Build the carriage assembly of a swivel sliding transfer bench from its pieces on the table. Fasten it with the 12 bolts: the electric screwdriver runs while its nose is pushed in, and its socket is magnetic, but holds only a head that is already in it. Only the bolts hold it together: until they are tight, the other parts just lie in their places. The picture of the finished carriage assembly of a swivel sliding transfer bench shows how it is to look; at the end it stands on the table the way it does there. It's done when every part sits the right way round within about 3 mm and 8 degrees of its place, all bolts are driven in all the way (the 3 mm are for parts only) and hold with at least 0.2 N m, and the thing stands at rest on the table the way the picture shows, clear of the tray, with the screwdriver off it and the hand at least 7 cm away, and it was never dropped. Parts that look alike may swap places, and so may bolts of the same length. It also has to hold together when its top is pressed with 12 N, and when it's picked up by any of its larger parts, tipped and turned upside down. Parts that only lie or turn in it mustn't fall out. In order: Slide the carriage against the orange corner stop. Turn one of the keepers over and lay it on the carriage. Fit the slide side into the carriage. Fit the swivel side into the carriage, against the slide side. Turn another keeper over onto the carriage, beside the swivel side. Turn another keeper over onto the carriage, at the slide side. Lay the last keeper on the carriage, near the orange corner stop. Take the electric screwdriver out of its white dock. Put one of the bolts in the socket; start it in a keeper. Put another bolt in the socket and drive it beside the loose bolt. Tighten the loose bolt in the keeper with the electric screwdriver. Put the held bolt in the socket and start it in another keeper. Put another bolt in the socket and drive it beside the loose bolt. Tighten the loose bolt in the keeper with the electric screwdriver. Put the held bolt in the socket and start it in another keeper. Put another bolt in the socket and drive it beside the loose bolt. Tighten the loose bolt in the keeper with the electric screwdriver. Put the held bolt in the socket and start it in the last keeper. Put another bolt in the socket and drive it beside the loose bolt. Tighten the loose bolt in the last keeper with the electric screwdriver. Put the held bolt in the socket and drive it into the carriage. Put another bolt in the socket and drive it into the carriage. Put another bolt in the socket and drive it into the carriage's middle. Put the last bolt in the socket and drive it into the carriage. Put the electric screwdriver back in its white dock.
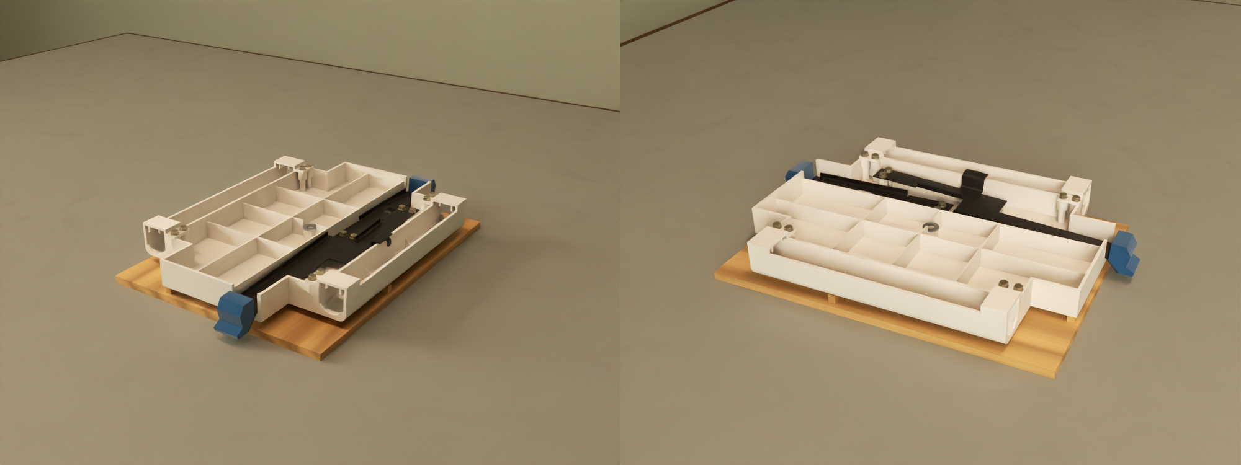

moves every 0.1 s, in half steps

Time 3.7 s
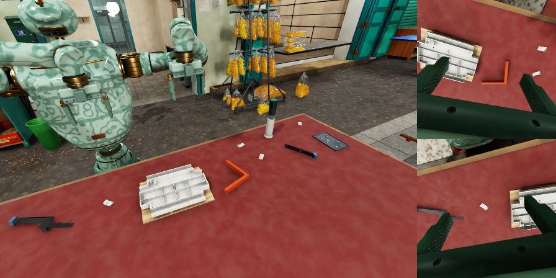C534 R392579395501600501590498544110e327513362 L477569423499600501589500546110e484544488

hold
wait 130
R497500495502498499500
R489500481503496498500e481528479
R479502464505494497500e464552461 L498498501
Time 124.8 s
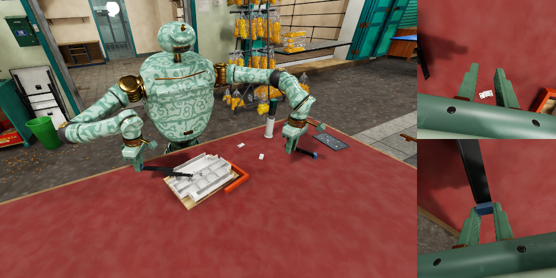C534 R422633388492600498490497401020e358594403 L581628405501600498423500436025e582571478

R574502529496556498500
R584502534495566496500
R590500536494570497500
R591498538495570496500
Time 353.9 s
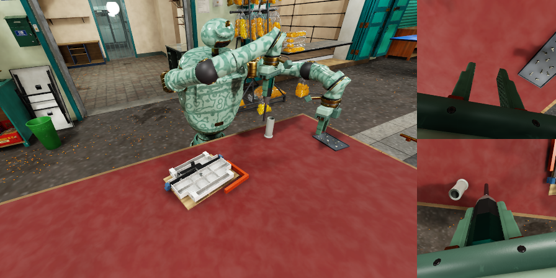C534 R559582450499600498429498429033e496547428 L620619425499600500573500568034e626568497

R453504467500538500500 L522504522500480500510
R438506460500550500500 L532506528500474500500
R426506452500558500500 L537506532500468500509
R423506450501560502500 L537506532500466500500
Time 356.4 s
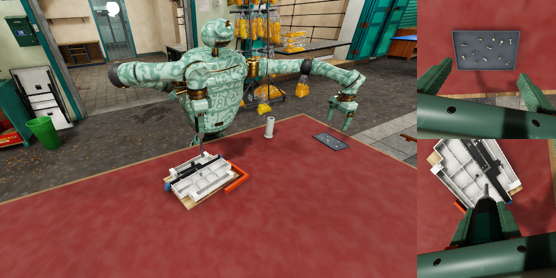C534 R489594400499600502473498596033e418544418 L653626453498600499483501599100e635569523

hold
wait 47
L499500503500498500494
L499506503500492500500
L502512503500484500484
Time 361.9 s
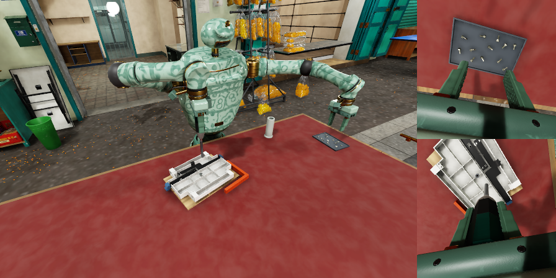C534 R489594400499600502473498596033e418544418 L655632454498600499453500588055e635571523

L514538508499444498500
L513534506499446498484
L511532507500454500500
L508526507500462500494
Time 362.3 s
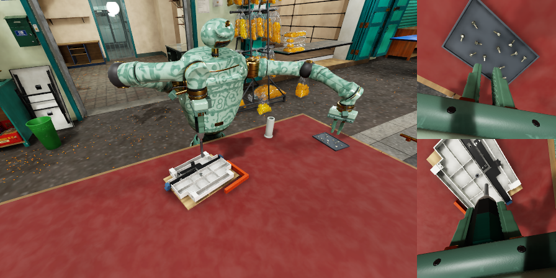C534 R489594400499600502473498596033e418544418 L658640455499600499422500563017e635573523

L506518506500472500500
L505510504500484500500
hold
hold
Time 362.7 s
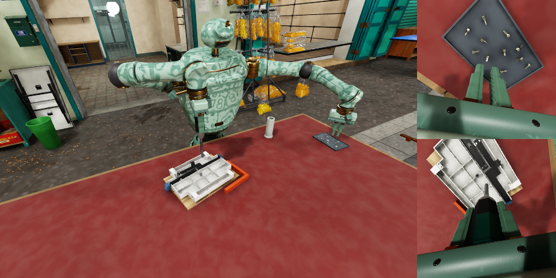C534 R489594400499600502473498596033e418544418 L659644456499600499414499551011e635574523

L498498501499500498500
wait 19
L501498502
hold
hold
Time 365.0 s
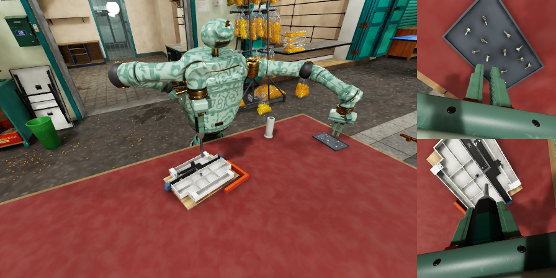C534 R489594400499600502473498596033e418544418 L659643456499600498414500551011e635574523

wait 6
L498500501
L498506501
L498512501500498500500
L497518499500496500500
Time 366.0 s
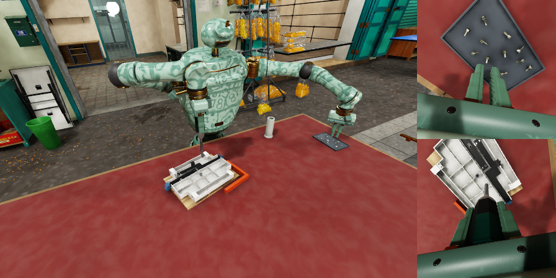C534 R489594400499600502473498596033e418544418 L659645456499600498413500550011e635575523

L497522499500496500500
L500520500
L500514500500498500500
L498508501
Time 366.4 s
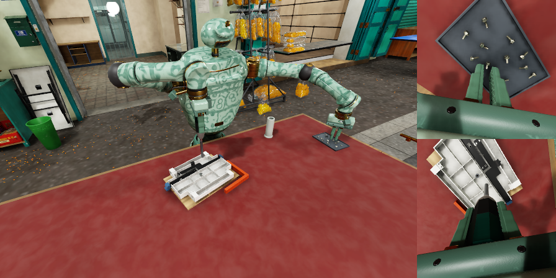C534 R489594400499600502473498596033e418544418 L659650456499600499412500548011e635577522

L499504503
L501502502
hold
hold
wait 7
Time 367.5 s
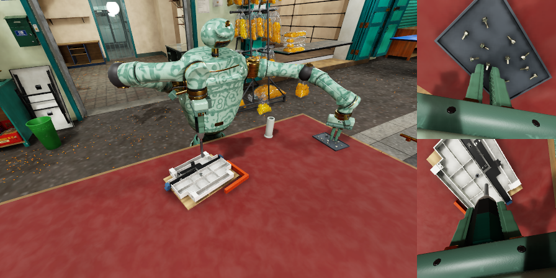C534 R489594400499600502473498596033e418544418 L659650456499600499412500548011e635577521

hold
L498500501
hold
L499502503
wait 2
L501500502500500500503
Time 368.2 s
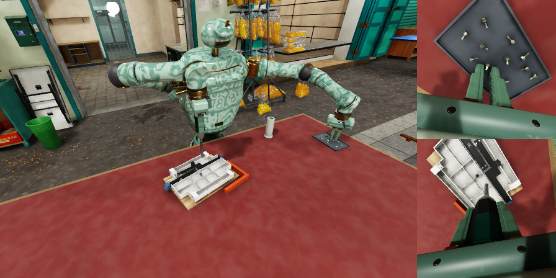C534 R488594400499600502473498596033e418544418 L659651456499600499412500548011e635577522

L501500502500500500503
L500500500500500500495
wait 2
L499500503
hold
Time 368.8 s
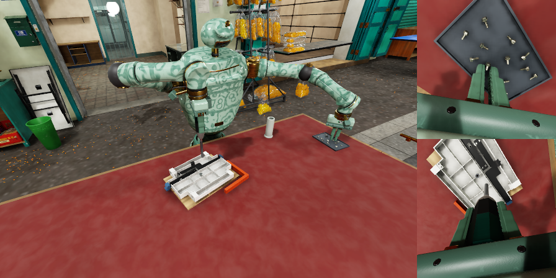C534 R489594400499600502473498596033e418544418 L659651456499600499412500548007e635577521

hold
L500500500500500500493
hold
hold
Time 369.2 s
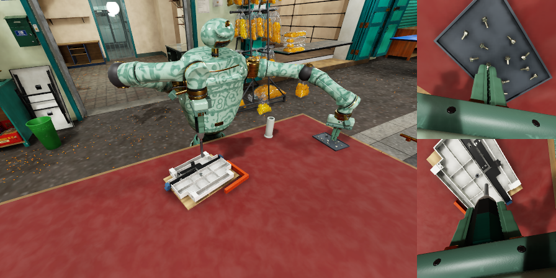C534 R488594400499600502473498596033e418544418 L659651456499600499412500548002e635577521

hold
hold
hold
hold
L499500503
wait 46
R503496501501500497500
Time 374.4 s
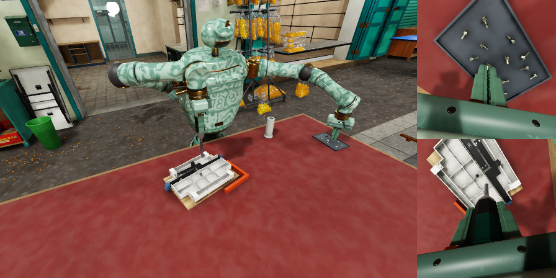C534 R488594400499600502473498596033e418544418 L659651456499600499412500548002e635577522

R511496496501500490500 L500492500
R526496492502500480500 L497482499
R546494487507500464500 L491468496499502503500
R563492482508500449500 L479462491499504505500
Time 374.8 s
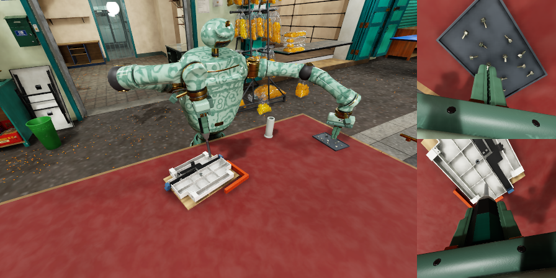C534 R495594398515599505472500596033e417548417 L658647455498600498413499549002e635576522

R573490479509502444500 L456468479498510508500e499482494
R574492480508502445500 L431480468497514511500
R563500485506500458500 L413486460497516515500
R546508492504500470500 L401490456496520516500
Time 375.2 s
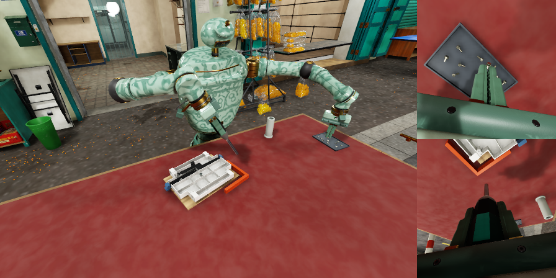C534 R510593394550586510473504596033e415558415 L644642449490599497418494557002e634573519

R530510499502500483500 L400492454494520517500
R515510505 L401490453494520517500
R507504505 L406490453494520517500
R502500503 L405494451492518518500
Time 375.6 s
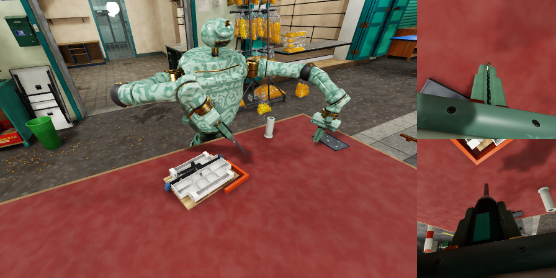C534 R515595394556582511474505596033e416561415 L622640438477597495429487569002e632574511

L402492450489518518500
L401490453491518517500
L402488455491518517500
L402490455489518518500
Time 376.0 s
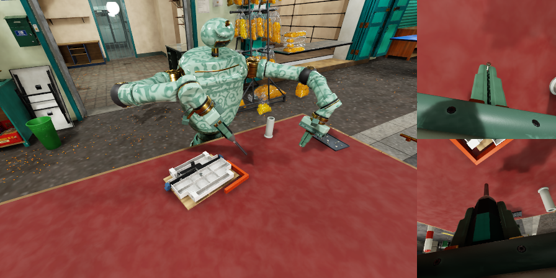C534 R515595394556582511474505596033e416561415 L601638427464593493442483579002e628577501

L402490455487518517500
L407490454488518516500
L406490453488518516500e468510452
L404492454486516515500
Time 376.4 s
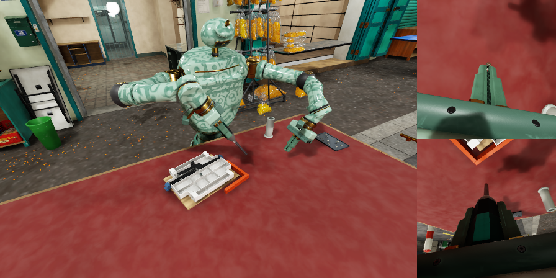C534 R515595394556582511474505596033e416561415 L579636416452587492456484588002e621580491

L404492458486516515500
L405492460486516515500
L404490458484516516500
L404488458484514516500
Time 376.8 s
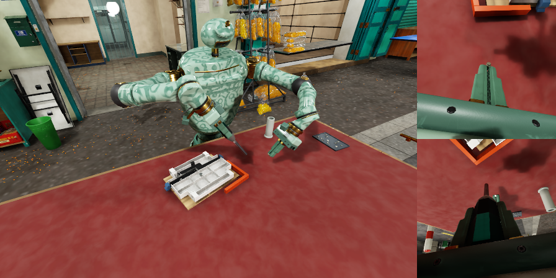C534 R515595394556582511474505596033e416561415 L558635406441580490469490595002e612584481

L409488458485514513500
L416488458485512513500
L437490467487508510500
L463494480491506505500
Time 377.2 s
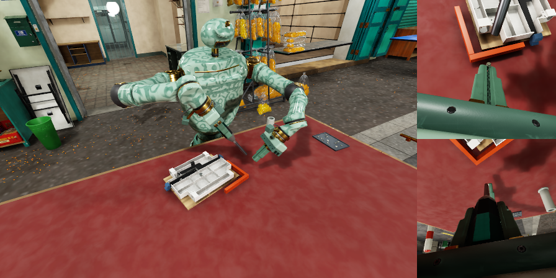C534 R515595394556582511474505596033e416561415 L540633398432573488479497598002e601588473

L483494491
L495498499498500501500
hold
L501498502
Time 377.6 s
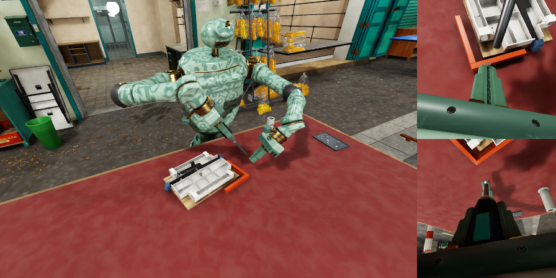C534 R515595394556582511474505596033e416561415 L538632396431571487480498598002e599589471

hold
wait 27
R501498502
R503502501
R505506501
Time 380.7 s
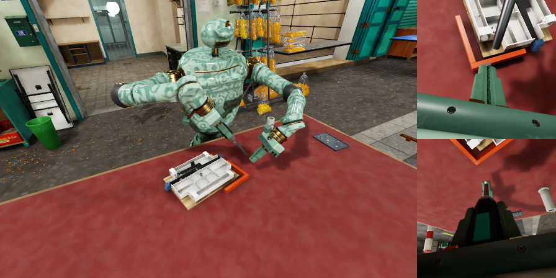C534 R515596394556582511474505596033e416562414 L538632396431572487480498598002e599588471

R508512502
R510516501
R510516501
R510514501
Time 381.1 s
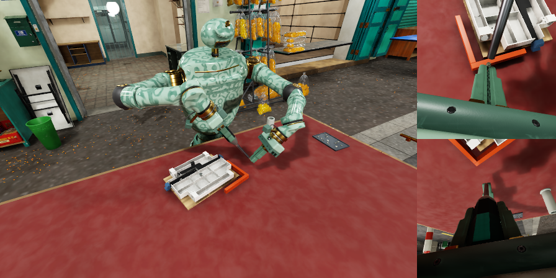C534 R518600394556582511474505596033e418563413 L538632396431572487480498598002e599588471

R505508501
R504502502
hold
hold
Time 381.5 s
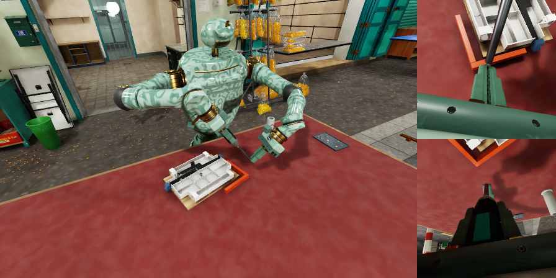C534 R519601394556582511474505596033e419564413 L538632396432572487480498598002e599588471

R501498502
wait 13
R501496502
hold
R504494502
hold
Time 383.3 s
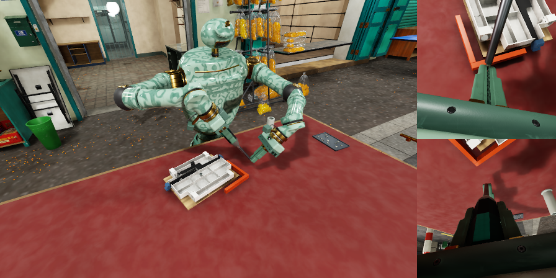C534 R519601394556582511474505596033e419564413 L538632396431572487480498598002e599588471

R503498501
hold
R501500502499500498500
R501498502496494498500
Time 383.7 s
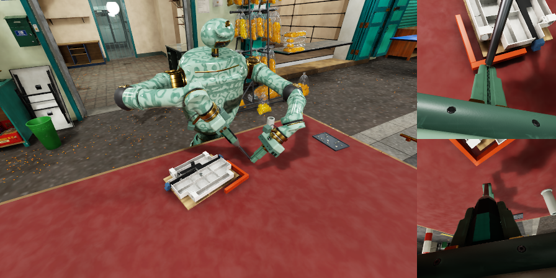C534 R519601394556582511473505596033e419564413 L538632396432572487480498598002e599588471

R501498502492488498500
R501498502485480497500
R501498502481474495500
R500498500478472494500
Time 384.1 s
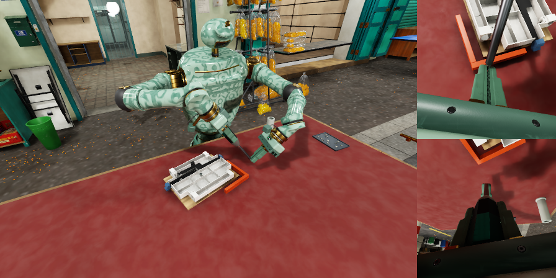C534 R519601394555583512460514590033e420565413 L538632396432572487480498598002e599588471

R501500502478472494500
R501500502478472494500
R501498502479470496500
R501498502479470496500
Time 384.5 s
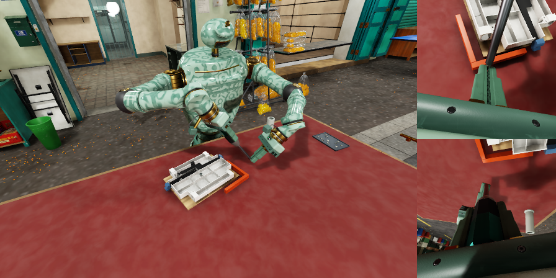C534 R519601394555583511441529576033e420567412 L538632396432572487480498598002e599588471

R501498502478472494500
R501500502478472494500
R500498500479472496500e500502500
R500498500479472496500 L499498503
